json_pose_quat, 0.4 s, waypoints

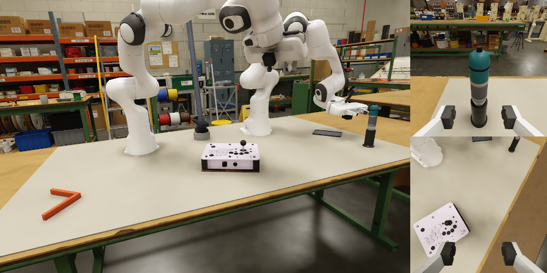R 577 117 1160, -29 49 -82, 86 50 0, 56. L 448 701 914, 99 1 -16, 1 -100 0, 56. Camera 1278 -384 1172, -91 29 -29, 32 95 -5
{"right": {"position": [0.577, 0.117, 1.160], "rotation": [0.259, -0.476, -0.827, -0.150], "gripper": 0.056}, "left": {"position": [0.448, 0.701, 0.914], "rotation": [0.002, -0.763, -0.002, -0.646], "gripper": 0.056}}

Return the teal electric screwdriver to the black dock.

{"left": {"position": [0.435, 0.699, 0.927], "rotation": [-0.001, -0.763, 0.002, -0.646]}}
